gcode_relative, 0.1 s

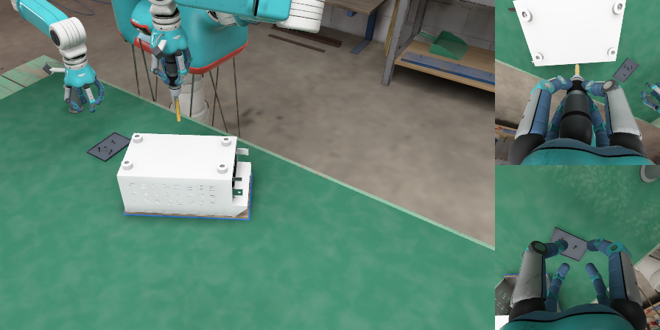R 403 44 130, 0 0 -100, -98 17 0, 42, tips 0 -28 124, 27 0 123, 0 28 123, -27 0 123. L 329 357 308, 0 0 -100, 98 -17 0, 22, tips 0 17 123, 19 0 123, 0 -19 122, -17 0 122. Base. Camera 904 1106 848, -56 -50 -66, -67 74 0

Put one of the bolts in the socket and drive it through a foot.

T1 G91 G1 X-0.6 Y2.0 Z0.3 A0.0 B0.0 C0.0 S42.4
T2 G91 G1 X-0.2 Y2.0 Z0.2 A0.0 B0.0 C0.0 S7.5
M100 (base) 1.8 -2.4 3.0
